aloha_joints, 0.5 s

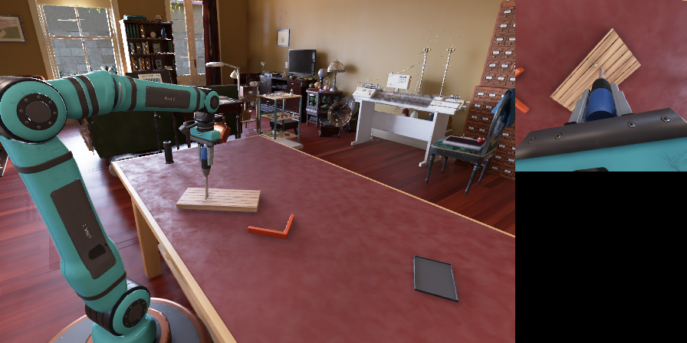R joints 7 -14 115 3 80 6, 507 -45 183, -1 5 -100, 24 97 5, 35. Base. Camera -397 -642 578, 85 36 -38, 39 -92 0
[0.124, -0.239, 2.004, 0.047, 1.392, 0.111, 0.32, 0.000, 0.000, 0.000]

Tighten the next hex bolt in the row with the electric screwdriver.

[0.274, -0.169, 1.964, 0.211, 1.487, -0.063, 0.23, 0.000, 0.000, 0.000]
